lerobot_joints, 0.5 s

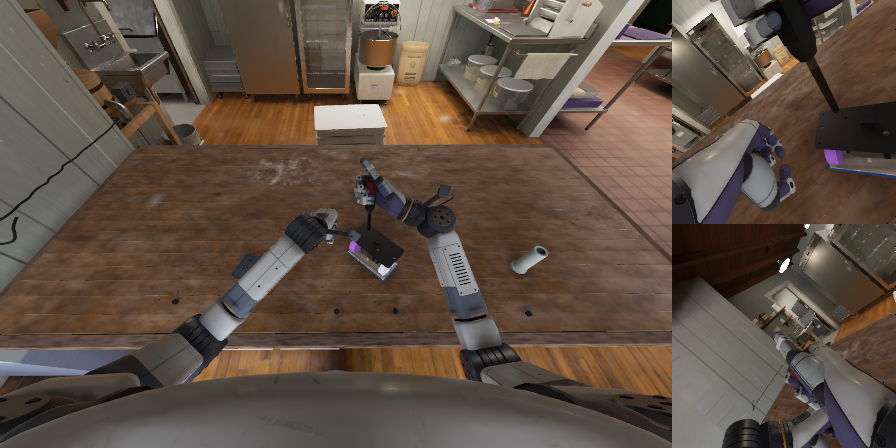R joints 13 14 -10 101 103 -52 14, 513 -31 323, -24 97 8, 96 22 17, 0, tips 67 94 80, 21 42 76, 5 34 62, -11 31 59, -28 41 70. L joints 22 13 -42 107 3 -74 39, 535 9 122, 12 -12 -99, -98 16 -14, 2, tips 17 -34 106, 18 -60 108, 7 -43 74, -10 -40 66, -21 -39 59. Torso joints 755. Base. Head 0 52. Camera 125 -1 699, 61 0 -79, 0 -100 0
{"right_j1.pos": 12.9, "right_j2.pos": 14.4, "right_j3.pos": -10.4, "right_j4.pos": 101.3, "right_j5.pos": 103.3, "right_j6.pos": -52.2, "right_j7.pos": 14.1, "right_grip.pos": 0, "right_thumb_x.pos": 67.5, "right_thumb_y.pos": 94.4, "right_thumb_z.pos": 79.6, "right_index_x.pos": 21.3, "right_index_y.pos": 41.7, "right_index_z.pos": 75.9, "right_middle_x.pos": 5.3, "right_middle_y.pos": 33.5, "right_middle_z.pos": 62.1, "right_ring_x.pos": -11.1, "right_ring_y.pos": 31.0, "right_ring_z.pos": 58.7, "right_little_x.pos": -27.7, "right_little_y.pos": 41.4, "right_little_z.pos": 70.3, "left_j1.pos": 22.0, "left_j2.pos": 12.9, "left_j3.pos": -42.4, "left_j4.pos": 106.7, "left_j5.pos": 3.0, "left_j6.pos": -74.1, "left_j7.pos": 39.5, "left_grip.pos": 2, "left_thumb_x.pos": 17.5, "left_thumb_y.pos": -34.3, "left_thumb_z.pos": 106.4, "left_index_x.pos": 18.1, "left_index_y.pos": -60.0, "left_index_z.pos": 108.1, "left_middle_x.pos": 6.6, "left_middle_y.pos": -43.1, "left_middle_z.pos": 74.1, "left_ring_x.pos": -9.6, "left_ring_y.pos": -39.9, "left_ring_z.pos": 65.9, "left_little_x.pos": -21.0, "left_little_y.pos": -38.7, "left_little_z.pos": 59.3, "t1.pos": 754.7, "forward.pos": 0.0, "left.pos": 0.0, "turn_left.pos": 0.0, "pan.pos": -0.1, "tilt.pos": 52.1}

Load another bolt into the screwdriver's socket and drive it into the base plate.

{"right_j1.pos": 10.8, "right_j2.pos": 12.7, "right_j3.pos": -5.8, "right_j4.pos": 97.7, "right_j5.pos": 108.5, "right_j6.pos": -48.9, "right_j7.pos": 9.6, "right_grip.pos": 0, "right_thumb_x.pos": 64.5, "right_thumb_y.pos": 95.9, "right_thumb_z.pos": 79.9, "right_index_x.pos": 22.3, "right_index_y.pos": 41.7, "right_index_z.pos": 72.9, "right_middle_x.pos": 5.3, "right_middle_y.pos": 35.0, "right_middle_z.pos": 59.0, "right_ring_x.pos": -11.2, "right_ring_y.pos": 32.2, "right_ring_z.pos": 56.2, "right_little_x.pos": -27.8, "right_little_y.pos": 41.7, "right_little_z.pos": 68.8, "left_j1.pos": 23.3, "left_j2.pos": 12.1, "left_j3.pos": -44.7, "left_j4.pos": 106.1, "left_j5.pos": -0.5, "left_j6.pos": -76.0, "left_j7.pos": 43.4, "left_grip.pos": 2, "left_thumb_x.pos": 17.5, "left_thumb_y.pos": -34.0, "left_thumb_z.pos": 107.1, "left_index_x.pos": 18.1, "left_index_y.pos": -59.9, "left_index_z.pos": 107.2, "left_middle_x.pos": 6.6, "left_middle_y.pos": -43.2, "left_middle_z.pos": 74.3, "left_ring_x.pos": -9.6, "left_ring_y.pos": -39.8, "left_ring_z.pos": 65.9, "left_little_x.pos": -20.9, "left_little_y.pos": -38.8, "left_little_z.pos": 59.3, "t1.pos": 754.9, "forward.pos": 0.0, "left.pos": -0.1, "turn_left.pos": 0.0, "pan.pos": -0.1, "tilt.pos": 52.0}
